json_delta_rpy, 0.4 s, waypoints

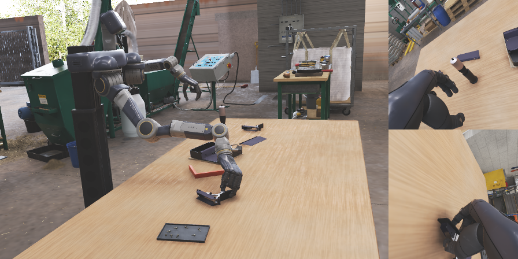R 600 -513 20, -32 -30 -90, 69 -72 0, 14, tips 15 26 124, 16 68 126, 6 43 75, -10 40 66, -21 39 60. L 382 322 252, 0 0 -100, -100 1 0, 40, tips 15 -19 124, 24 -74 125, 7 -74 125, -10 -40 66, -21 -39 59. Base. Camera 656 -1811 580, -12 96 -23, 99 11 -6

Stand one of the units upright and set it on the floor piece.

{"right": {"grip": 0.00, "thumb": {"thumb_x": -0.9, "thumb_y": 6.5, "thumb_z": 0.1}, "index": {"index_x": 0.0, "index_y": -9.7, "index_z": 0.1}, "middle": {"middle_x": -0.1, "middle_y": 0.1, "middle_z": 0.3}, "ring": {"ring_x": 0.0, "ring_y": -0.8, "ring_z": -0.5}, "little": {"little_x": 0.0, "little_y": -0.8, "little_z": -0.5}}, "left": {"position": {"x": 0.1, "y": 0.1, "z": -0.1}, "rotation": {"roll": 0.0, "pitch": 0.1, "yaw": 0.0}, "thumb": {"thumb_x": 0.1, "thumb_y": 0.2, "thumb_z": 0.0}, "index": {"index_x": 0.0, "index_y": 0.7, "index_z": 0.0}, "ring": {"ring_x": 0.0, "ring_y": 0.0, "ring_z": -0.5}, "little": {"little_x": 0.1, "little_y": 0.0, "little_z": 0.1}}, "base": {"forward": -0.1, "left": 0.1, "turn_left": 0.0}}
